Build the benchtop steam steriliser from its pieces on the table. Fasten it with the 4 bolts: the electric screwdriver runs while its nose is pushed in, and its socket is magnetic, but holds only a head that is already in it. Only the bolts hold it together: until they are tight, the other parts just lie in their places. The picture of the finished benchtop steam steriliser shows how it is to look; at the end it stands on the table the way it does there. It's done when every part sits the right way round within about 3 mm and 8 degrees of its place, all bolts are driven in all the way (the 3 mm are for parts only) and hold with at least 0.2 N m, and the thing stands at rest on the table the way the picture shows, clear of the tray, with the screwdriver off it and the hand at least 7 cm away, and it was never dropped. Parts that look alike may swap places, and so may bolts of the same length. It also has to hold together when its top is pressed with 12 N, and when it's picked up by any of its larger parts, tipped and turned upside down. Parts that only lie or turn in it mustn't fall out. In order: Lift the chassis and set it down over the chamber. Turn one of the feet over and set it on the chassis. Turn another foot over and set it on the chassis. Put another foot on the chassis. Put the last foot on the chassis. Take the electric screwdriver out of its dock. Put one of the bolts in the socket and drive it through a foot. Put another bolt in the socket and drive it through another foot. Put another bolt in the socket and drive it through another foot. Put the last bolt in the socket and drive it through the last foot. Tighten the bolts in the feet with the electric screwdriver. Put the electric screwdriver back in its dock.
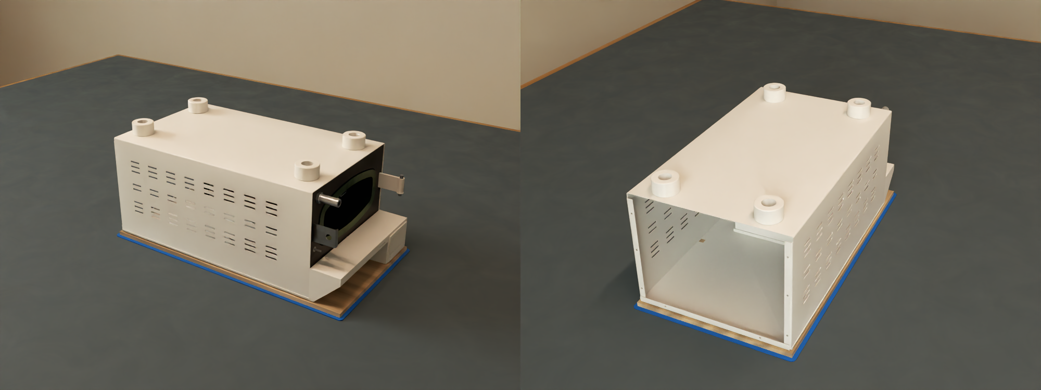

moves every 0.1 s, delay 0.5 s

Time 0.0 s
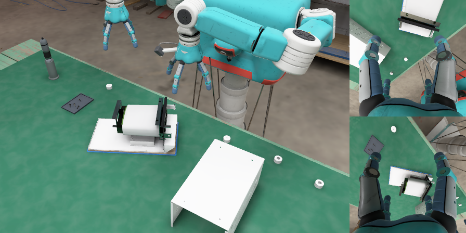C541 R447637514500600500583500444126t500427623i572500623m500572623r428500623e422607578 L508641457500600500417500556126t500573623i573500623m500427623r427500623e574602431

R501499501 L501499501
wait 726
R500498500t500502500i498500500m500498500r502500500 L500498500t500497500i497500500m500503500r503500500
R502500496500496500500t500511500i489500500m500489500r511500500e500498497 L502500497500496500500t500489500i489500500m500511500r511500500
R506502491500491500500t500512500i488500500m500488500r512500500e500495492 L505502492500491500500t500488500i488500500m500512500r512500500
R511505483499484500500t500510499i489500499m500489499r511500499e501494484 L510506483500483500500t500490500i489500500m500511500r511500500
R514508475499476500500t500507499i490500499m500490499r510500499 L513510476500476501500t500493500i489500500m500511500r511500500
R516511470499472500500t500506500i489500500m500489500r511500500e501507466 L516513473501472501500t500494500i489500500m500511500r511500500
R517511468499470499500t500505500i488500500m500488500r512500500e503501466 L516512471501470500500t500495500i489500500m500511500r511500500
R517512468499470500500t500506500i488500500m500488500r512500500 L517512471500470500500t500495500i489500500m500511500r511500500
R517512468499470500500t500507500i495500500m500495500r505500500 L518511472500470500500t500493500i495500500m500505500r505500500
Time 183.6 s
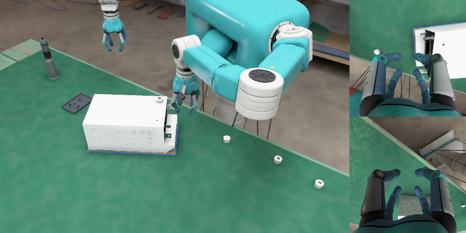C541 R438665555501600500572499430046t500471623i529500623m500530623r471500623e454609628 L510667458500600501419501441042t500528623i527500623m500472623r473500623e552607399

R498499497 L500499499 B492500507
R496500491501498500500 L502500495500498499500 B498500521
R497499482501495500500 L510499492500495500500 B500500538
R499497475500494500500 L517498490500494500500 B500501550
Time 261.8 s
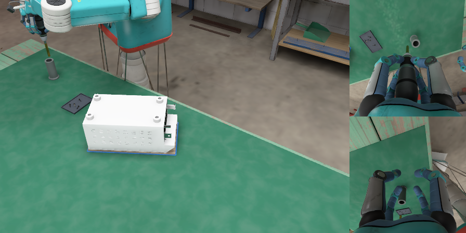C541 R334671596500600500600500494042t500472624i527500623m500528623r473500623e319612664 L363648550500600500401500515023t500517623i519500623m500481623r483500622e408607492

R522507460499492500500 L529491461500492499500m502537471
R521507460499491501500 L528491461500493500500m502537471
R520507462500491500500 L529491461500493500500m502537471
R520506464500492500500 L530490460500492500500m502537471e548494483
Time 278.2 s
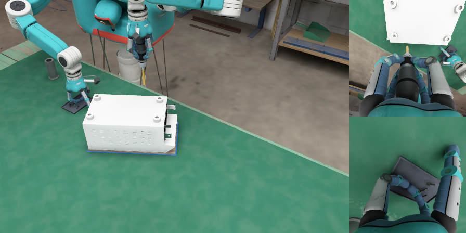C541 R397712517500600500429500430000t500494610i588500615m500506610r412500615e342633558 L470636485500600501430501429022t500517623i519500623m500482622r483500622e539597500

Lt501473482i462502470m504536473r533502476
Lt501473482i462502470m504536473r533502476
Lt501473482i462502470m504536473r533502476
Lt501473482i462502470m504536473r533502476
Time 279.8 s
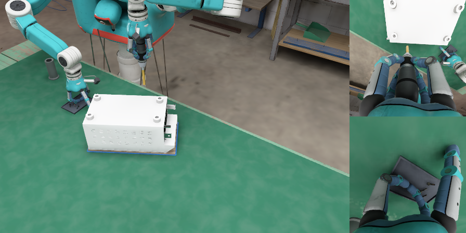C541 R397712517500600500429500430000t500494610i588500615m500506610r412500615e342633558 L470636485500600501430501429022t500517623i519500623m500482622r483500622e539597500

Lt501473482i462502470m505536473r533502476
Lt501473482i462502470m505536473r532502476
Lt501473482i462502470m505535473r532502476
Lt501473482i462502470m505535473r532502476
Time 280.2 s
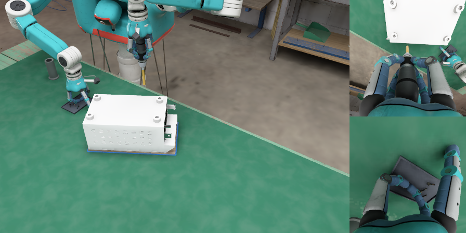C541 R397712517500600500429500430000t500494610i588500615m500506610r412500615e342633558 L470636485500600501430501429022t500517623i519500623m500482622r483500622e539597500

Lt501473482i462502470m505535473r532502477
Lt501473482i462502470m505535473r532502477
Lt501473482i462502470m505535473r532502477
R500498501 L499498502t501473482i462502470m505535473r532502476
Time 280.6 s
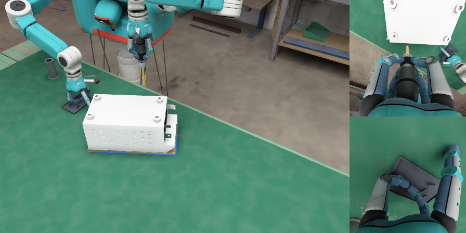C541 R397712517500600500429500430000t500494610i588500615m500506610r412500615e342633558 L470636485500600501430501429022t500517623i519500623m500481622r483500622e539597500

R500493501 L497498503500501502500t501473482i462502470m505535473r532502477
R500485502500502499500i497500502r503500502 L494498505501502503500t501473482i462502470m505535473r532502477
R500477502499506498500t500504497i497500502m500494496r503500502 L491499509503504505500t501473482i462502470m505535473r532502477
R499476504499512497500i496500502m500493495r504500503 L489500511503505506500t501473482i462502470m505535473r532502477
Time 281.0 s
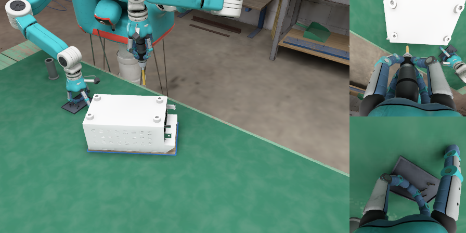C541 R397712517500600500429500430000t500494610i588500615m500506610r412500615e342633558 L470636485500600501430501429022t500517623i519500623m500481622r483500622e539597500

R498480507498521494500t500505496i495500503m500492494r505500503 L487500512503505507500t501473482i462502470m505535473r532502477
R498485509498527492500i495500503r506500503 L487500512503505507500t501473482i462502470m505535473r532502477
R498488510499530491500i495500503 L487501512503505508500t501473482i462502470m505535473r532502477
R498489510499531490500r505500502 L487501512503505508500t501473482i462502470m505535473r532502477
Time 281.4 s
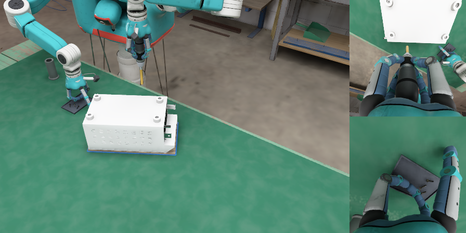C541 R397707517501600500426501432000t500495610i586500617m500506611r415500617e340631558 L467636487496600503428499431022t500517623i519500623m500481622r483500622e538597500

R498489511500531489500 L488501512503505507500t501473482i462502470m505535473r532502477
R498489511501531488500 L487500512502505507500t501473482i462502470m505535473r532502477
R498489510503531488500i499500500 L487501512502504508500t501473482i462502470m505535473r532502477
R498489510504530488500 L487501512503504508500t501473482i462502470m505535473r532502477
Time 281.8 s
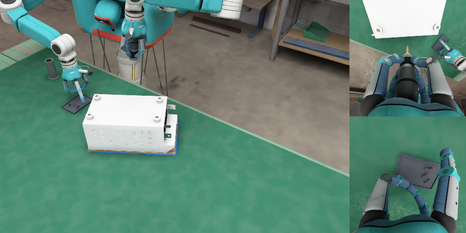C541 R396700521511599495407509464000t500495610i580500620m500505610r421500620e331629562 L461637492486599508423494436022t500517623i519500623m500481622r483500622e539599500

R498489511504530487500i499500500 L488500512502505508500t501473482i462502470m505535473r532502477
R498489511505530486500i498500501e483507519 L487500512502505508500t501473482i462502470m505535473r532502477
R498490510506529486500 L487501512502504508500t501473482i462502470m505535473r532502477
R499490510507529486500 L487501511502504508500t501473482i462502470m505535473r532502477
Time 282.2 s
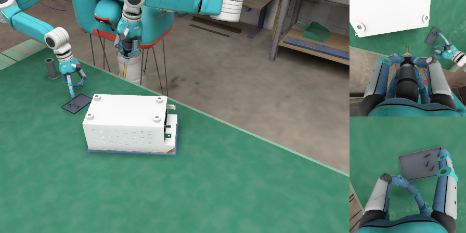C541 R395696525524596488404525510000t500495610i578500621m500505610r424500621e322632570 L455639497476596513420488442022t500517623i519500623m500481622r483500622e539600499

R499490510508528485500 L487501512502505508500t501473482i462502470m505535473r532502477
R498490511509528485500 L487500512501505508500t501473482i462502470m505535473r532502477
R498489511510527484500 L488501512501504508500t501473482i462502470m505535473r532502477
R498489510511526484500 L488501512501504508500t501473482i462502470m505535473r532502477e499503499
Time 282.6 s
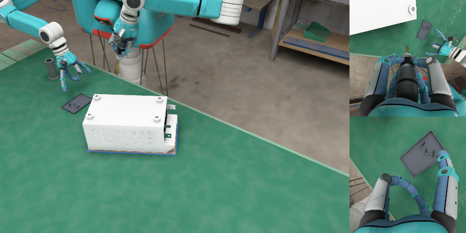C541 R394692529538590480429542556000t500495610i576500622m500505610r424500621e315636578 L448640502464591519418479447022t500517623i519500623m500481622r483500622e538603499

R498489510512526483500 L487501512501504509500t501473482i462502470m505535473r532502477
R499489510512525483500 L487501512501504509500t501473482i462502470m505535473r532502477
R499490510513524483500 L488501512501504508500t501473482i462502470m505535473r532502477
R498494509512521484500 L488500512501504508500t501473482i462502470m505535473r532502477
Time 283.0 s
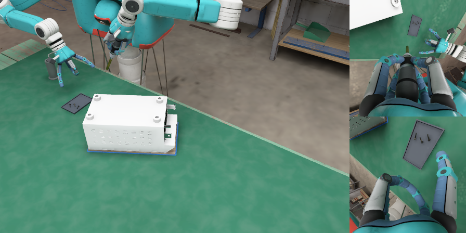C541 R394687533549583474469544584000t500495610i575500622m500505610r424500621e309641588 L442641507455586524417470452022t500517623i519500623m500481622r483500622e538606498

R499500508510517487500 L487501512501504509500t501473482i462502470m505535473r532502477
R500505506506511491500 L487502512501504508500t501473482i462502470m505535473r532502477
R501507503503505496500 L487503512501504508500t501473482i462502470m505535473r532502477
R500506501 L486506513500503507500t501473482i462502470m505535473r532502477
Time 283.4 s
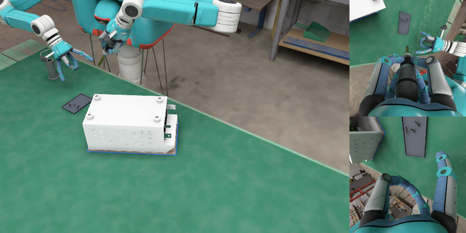C541 R393684537558576470508532594000t500495610i575500622m500505610r424500621e306647598 L437642512447580527419462457022t500517623i519500623m500481622r483500622e537608497

R500503500500500500500 L484513515500502504500t501473482i462502470m505535473r532502477
Rt500505497 L483517517500501502500t501473482i462502470m505535473r532502477
L483519517t501473482i462502470m505535473r532502477
L486517514t501473482i462502470m505535473r532502477
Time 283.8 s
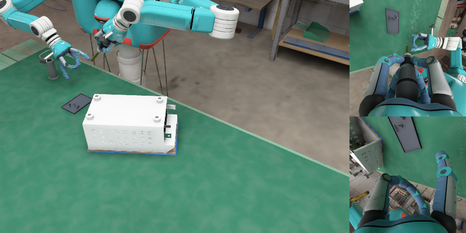C541 R393686539562571467528519594000t500495610i575500622m500505610r424500621e305652605 L430644518439572533422451461022t500517623i519500623m500481622r483500622e535613495

L488513511t501473482i462502470m505535473r532502477
L491509507t501473482i462502470m505535473r532502477
L494505505t501473482i462502470m505535473r532502477
L497502503t501473482i462502470m505535473r532502477
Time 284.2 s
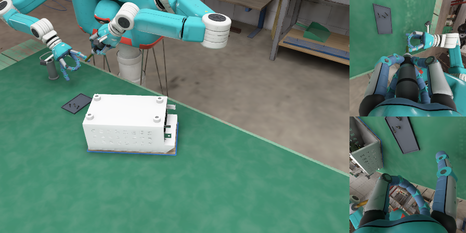C541 R393687539562571467528519594000t500495611i575500622m500506611r424500621e306652605 L423652524437570533423449462022t500517623i519500623m500481622r483500622e527620491

Lt501473482i462502470m505535473r532502477
Lt501473482i462502470m505535473r532502477
Lt501473482i462502470m505535473r532502477
Lt501473482i462502470m505535473r532502477
